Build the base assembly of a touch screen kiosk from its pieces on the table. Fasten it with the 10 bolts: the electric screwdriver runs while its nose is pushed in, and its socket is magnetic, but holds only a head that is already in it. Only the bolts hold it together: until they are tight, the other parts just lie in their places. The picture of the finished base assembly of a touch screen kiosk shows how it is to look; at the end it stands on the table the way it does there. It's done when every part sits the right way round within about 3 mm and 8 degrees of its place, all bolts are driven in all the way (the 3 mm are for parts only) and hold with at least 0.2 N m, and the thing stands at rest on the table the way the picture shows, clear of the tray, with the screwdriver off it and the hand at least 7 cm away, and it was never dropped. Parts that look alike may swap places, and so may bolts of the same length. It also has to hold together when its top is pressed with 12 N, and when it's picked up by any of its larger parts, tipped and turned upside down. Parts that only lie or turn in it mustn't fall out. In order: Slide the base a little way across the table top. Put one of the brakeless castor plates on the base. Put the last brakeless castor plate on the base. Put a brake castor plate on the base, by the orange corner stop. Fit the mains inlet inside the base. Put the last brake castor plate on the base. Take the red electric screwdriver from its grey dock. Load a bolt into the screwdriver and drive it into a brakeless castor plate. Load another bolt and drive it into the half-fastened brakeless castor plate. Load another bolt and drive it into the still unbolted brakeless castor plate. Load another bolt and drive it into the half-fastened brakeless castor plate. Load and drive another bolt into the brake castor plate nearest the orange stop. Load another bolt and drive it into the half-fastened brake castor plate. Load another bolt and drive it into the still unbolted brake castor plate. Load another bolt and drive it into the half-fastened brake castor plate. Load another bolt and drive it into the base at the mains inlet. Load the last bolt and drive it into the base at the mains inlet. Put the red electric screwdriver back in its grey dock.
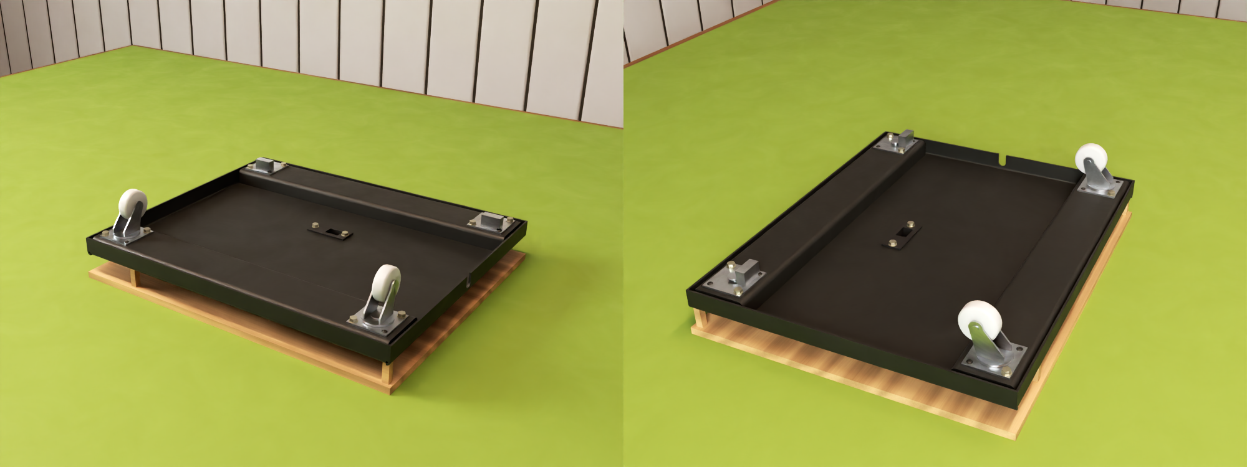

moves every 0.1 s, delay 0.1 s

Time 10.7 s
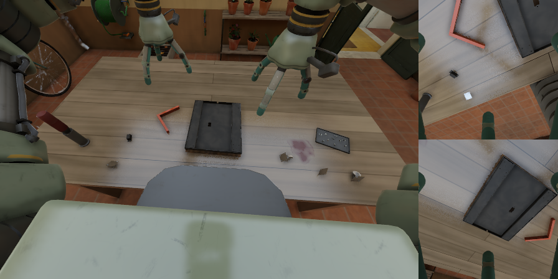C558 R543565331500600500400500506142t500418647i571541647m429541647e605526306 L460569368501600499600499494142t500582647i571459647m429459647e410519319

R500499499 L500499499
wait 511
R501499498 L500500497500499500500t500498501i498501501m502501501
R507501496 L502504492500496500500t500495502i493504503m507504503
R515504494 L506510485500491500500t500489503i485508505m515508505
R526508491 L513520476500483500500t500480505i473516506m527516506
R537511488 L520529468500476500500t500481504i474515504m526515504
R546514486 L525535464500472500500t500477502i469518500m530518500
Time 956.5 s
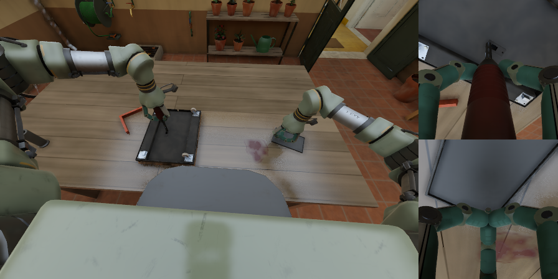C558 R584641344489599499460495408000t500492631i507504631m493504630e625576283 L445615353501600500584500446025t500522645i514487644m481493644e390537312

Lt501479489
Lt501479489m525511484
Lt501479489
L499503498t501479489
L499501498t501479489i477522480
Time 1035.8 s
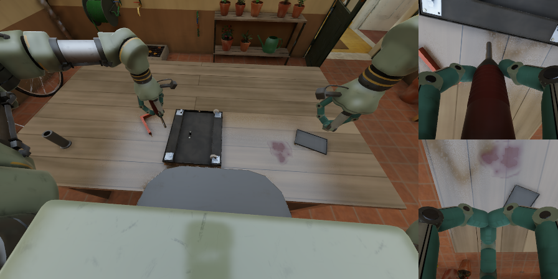C558 R591585319501600500556500583000t500493632i506503631m494504631e641537268 L447606353502600500563499422026t500522645i512485644m479495644e392534310

hold
hold
hold
hold
hold
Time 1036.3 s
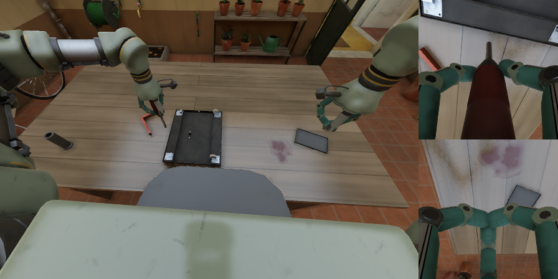C558 R589586319499600500556501583000t500493632i506503631m494504631e636537269 L445605353501600500563500422026t500522645i512485644m480495644e387534310

hold
hold
hold
hold
hold
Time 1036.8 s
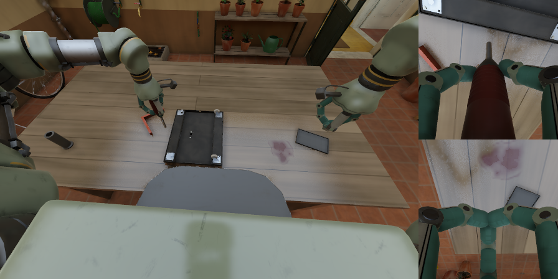C558 R590585319500600500556500583000t500493632i506503631m494504631e637537269 L445606353501600500563499422026t500522645i512485644m480495644e389534310

hold
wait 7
Lt501479489
Lt501479489
L497497498500498500500t501479489
L490497497500493500500t501479489i477519480
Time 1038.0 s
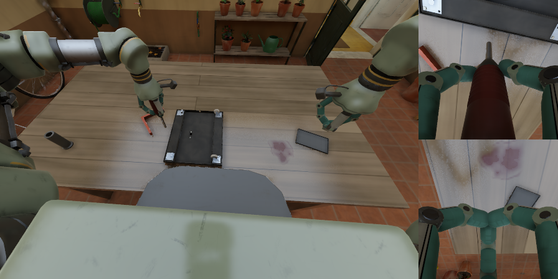C558 R590585319500600500556501583000t500493632i506503631m494504631e638537269 L445606353501600500563499422026t500522645i512485644m479495644e389534310

L479496495500485500500t501479489
L463495492500474500500t501479489
L450493490500464500500t501479489
L440491490500457500500t501479489
L437489491499454500500t501479489
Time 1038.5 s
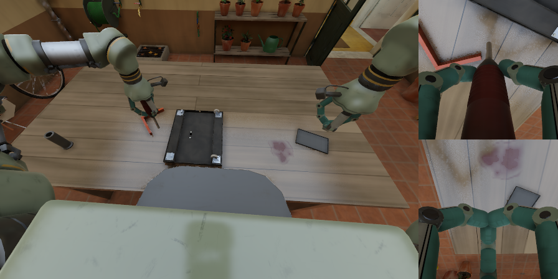C558 R590585319500600500556501583000t500493632i506503631m494504631e637537269 L435605351501600501580499440026t500522645i512485644m479495644e382535304

L437488492499453500500t501479489
L438487493499453500500t501479489
L439488493500453500500t501479489
L439489492500453500500t501479489m528511483
L438490490500453500500t501479489
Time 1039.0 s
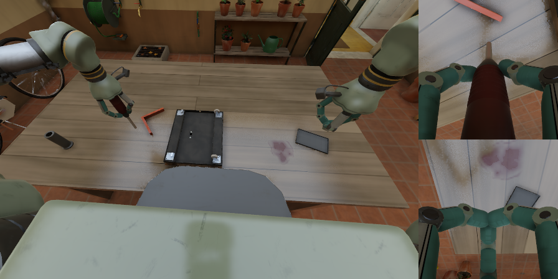C558 R590585319500600500556500583000t500493632i506503631m494504631e638537269 L407601348502600501600498509026t500522645i512485644m480495644e367537286

L437490488500453501500t501479489
L436491487499453501500t501479489
L436491488499453501500t501479489
L436490489500453501500t501479489
L436488489500453501500t501479489
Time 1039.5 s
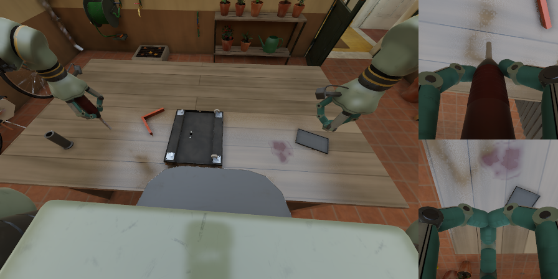C558 R590585319500600500556500583000t500493632i506503631m494504631e638538269 L384598344501600501576499565026t500522645i512485644m480495644e362539276

L436488490500453501500t501479489
L435488490500453501500t501479489
L434489490500453501500t501479489
L435489489500453501500t501479489
L437490489500453501500t501479489
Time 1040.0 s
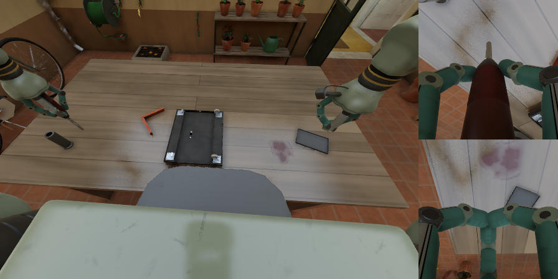C558 R590585320500600500556500583000t500493632i506503631m494504631e638538269 L353594340500600501512499599026t500522645i511485644m480495644e359541269

L439491490500453502500
L441494491500455502500
L446497491500459502500
L457500492500468501500
L471501495500478501500
